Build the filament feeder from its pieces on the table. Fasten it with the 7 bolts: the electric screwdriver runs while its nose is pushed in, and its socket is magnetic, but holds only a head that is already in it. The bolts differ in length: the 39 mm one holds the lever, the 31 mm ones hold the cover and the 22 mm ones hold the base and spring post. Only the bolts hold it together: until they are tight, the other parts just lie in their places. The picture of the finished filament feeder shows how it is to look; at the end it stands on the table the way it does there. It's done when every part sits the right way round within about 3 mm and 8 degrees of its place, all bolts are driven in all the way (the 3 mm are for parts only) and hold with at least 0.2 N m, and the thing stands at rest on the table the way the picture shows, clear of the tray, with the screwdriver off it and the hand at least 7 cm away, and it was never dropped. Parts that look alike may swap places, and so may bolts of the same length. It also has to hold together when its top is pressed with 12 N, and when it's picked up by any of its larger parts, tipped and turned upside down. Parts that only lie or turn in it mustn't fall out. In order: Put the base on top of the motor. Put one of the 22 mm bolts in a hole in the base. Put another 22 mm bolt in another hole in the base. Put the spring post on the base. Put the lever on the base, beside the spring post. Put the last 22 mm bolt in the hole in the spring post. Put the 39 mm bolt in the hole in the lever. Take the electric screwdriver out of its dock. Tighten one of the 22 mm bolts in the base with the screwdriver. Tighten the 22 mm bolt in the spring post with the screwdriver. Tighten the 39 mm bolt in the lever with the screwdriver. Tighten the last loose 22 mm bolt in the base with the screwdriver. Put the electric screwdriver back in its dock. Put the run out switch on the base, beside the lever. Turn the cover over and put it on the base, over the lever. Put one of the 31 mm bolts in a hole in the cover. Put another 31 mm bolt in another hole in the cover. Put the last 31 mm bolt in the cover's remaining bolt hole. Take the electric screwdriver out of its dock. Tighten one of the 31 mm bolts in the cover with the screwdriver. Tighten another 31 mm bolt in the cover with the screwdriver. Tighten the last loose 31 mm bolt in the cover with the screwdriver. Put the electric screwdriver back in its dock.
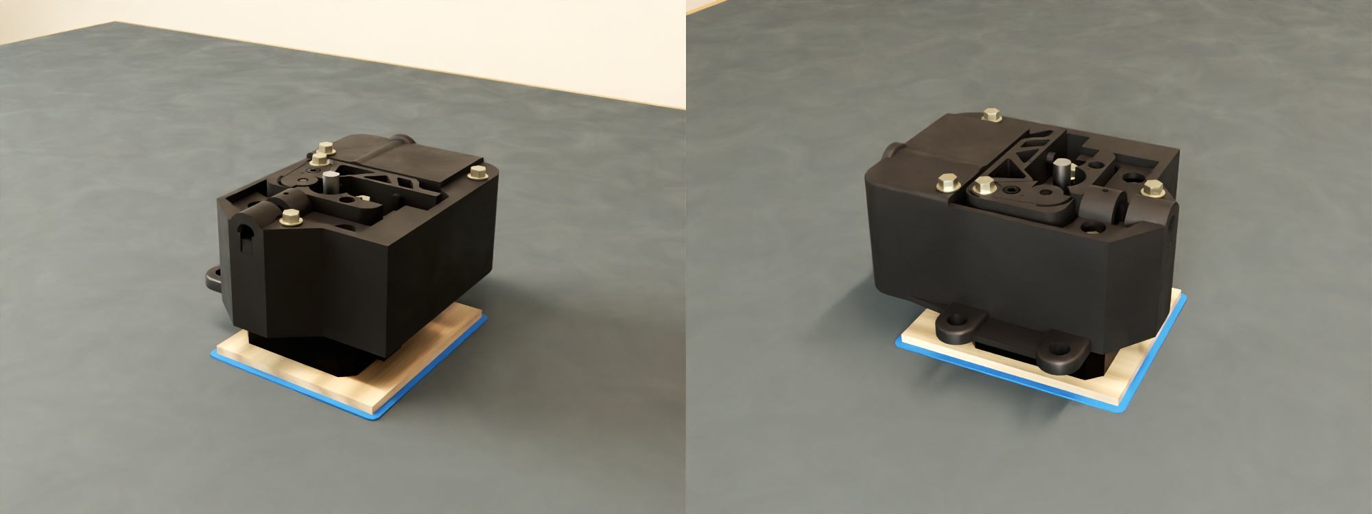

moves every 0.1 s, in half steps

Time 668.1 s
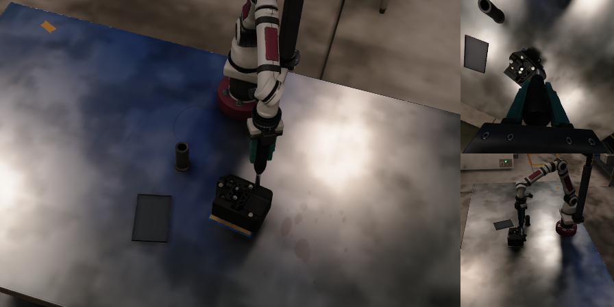C553 R540836502502600500597498523033

R500512502
hold
R500512500
hold
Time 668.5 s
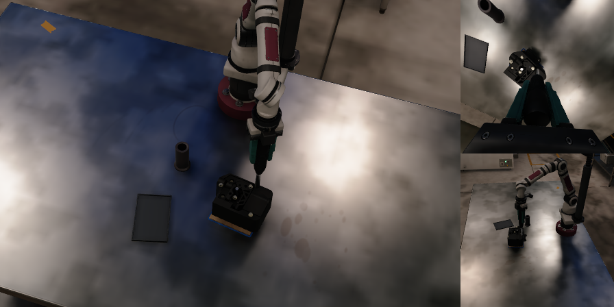C553 R540837502502600500597498523033

hold
R500512502
hold
R500512500
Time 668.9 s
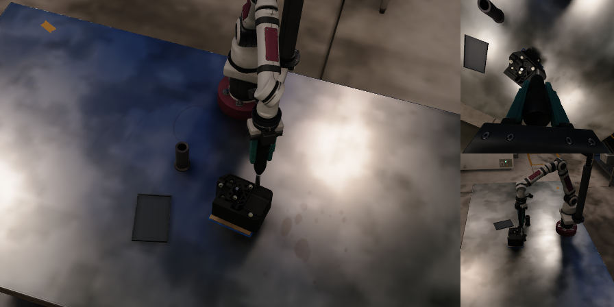C553 R540837502502600499597498523033

R500514500
hold
hold
hold
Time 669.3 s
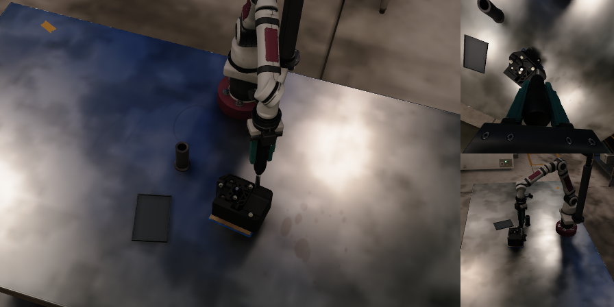C553 R540837502502600500597498523033

hold
hold
hold
hold
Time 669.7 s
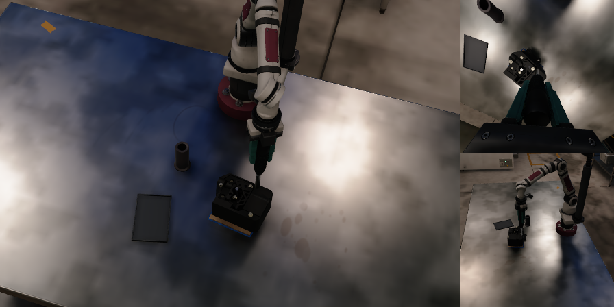C553 R540837502502600500597498523033

R500512502
hold
R498512500
R498514500
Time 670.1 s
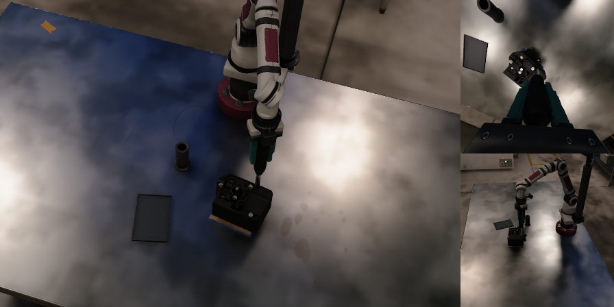C553 R540837502502600500597498523032

hold
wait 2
R500512502
hold
hold
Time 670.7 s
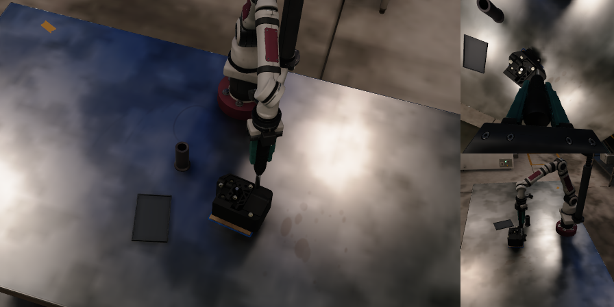C553 R540837502502600499597498523032

hold
R500514500
hold
hold
hold
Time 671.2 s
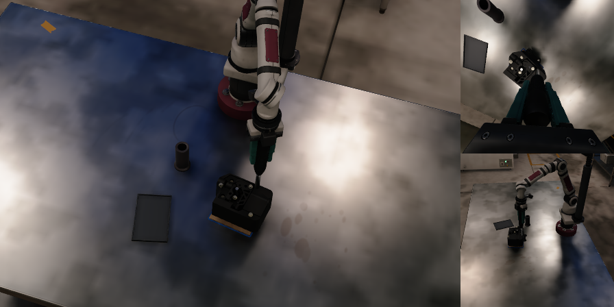C553 R541837502502600500597498523032

R498512502
hold
hold
R500512500
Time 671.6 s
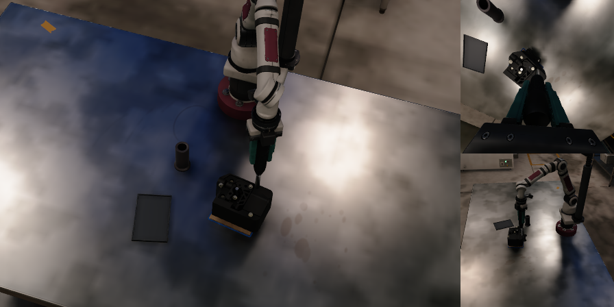C553 R540837502503600499597498523032

hold
hold
hold
hold
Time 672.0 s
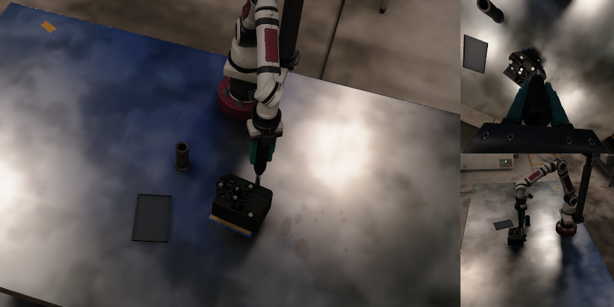C553 R540837502502600500597498523032

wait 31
R500510502
R500508500
R498502500
R498496500
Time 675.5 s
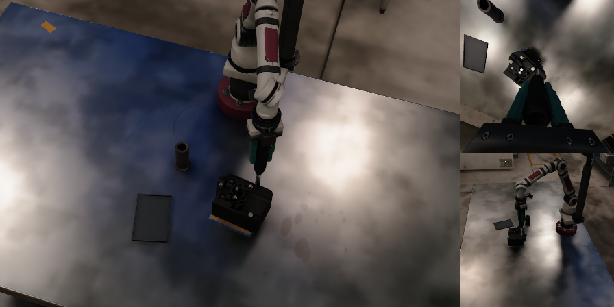C553 R540837502503600500597498523032

R500488500
R500480498
R497470490
R496466480
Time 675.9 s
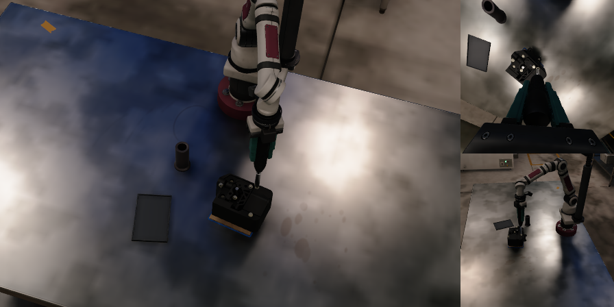C553 R540832500502600500597498523032

R492468465
R488474449
R484490435
R485506429
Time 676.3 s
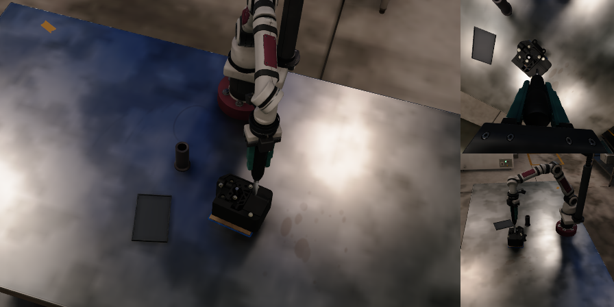C553 R537828489502600501597498523032

R486518437
R490524451
R492520471
R496514486
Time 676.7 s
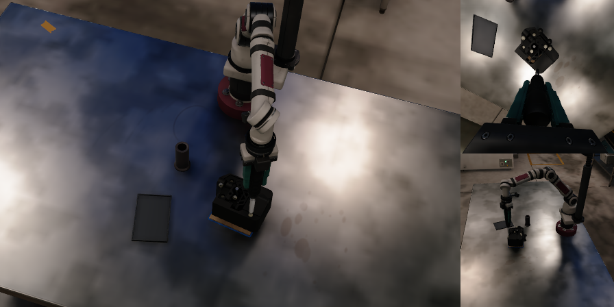C553 R536833480502600500597498523032

hold
hold
hold
R500498500
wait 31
R500504500
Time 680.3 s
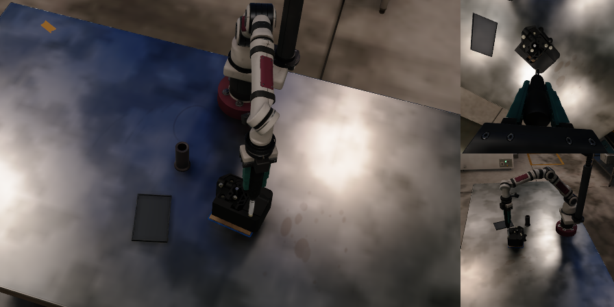C553 R536834479502600500597498523032

R500510502
R500514502
R500516500
R500516500500500500500
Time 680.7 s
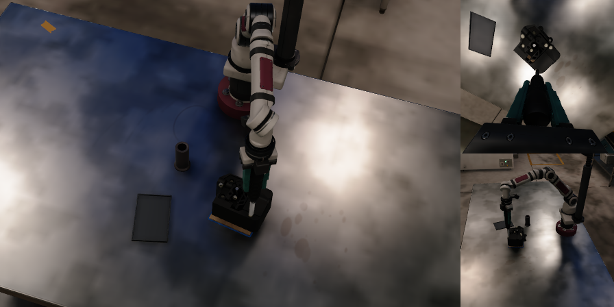C553 R536836479502600499597498523032

R498514500
hold
hold
R500510500
